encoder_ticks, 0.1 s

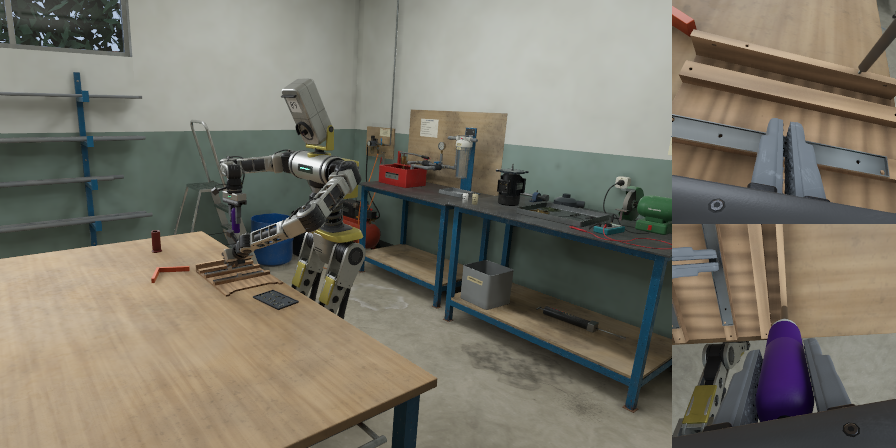R joints 80 43 -82 118 -95 94 64, 374 -140 204, 0 0 -100, 18 -98 0, 34. L joints 64 27 -100 79 -54 29 -73, 446 -39 51, 0 -79 -61, -100 -1 0, 4. Torso joints 436. Base. Camera 1187 1719 708, -57 -78 -25, -81 58 3
2962,2541,1113,3393,962,3117,2777,34,2778,2350,906,2944,1437,2376,1220,4,436,0,0,2048

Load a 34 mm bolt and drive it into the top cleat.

2956,2543,1108,3394,951,3111,2776,24,2779,2349,906,2943,1437,2378,1220,7,435,0,0,2048
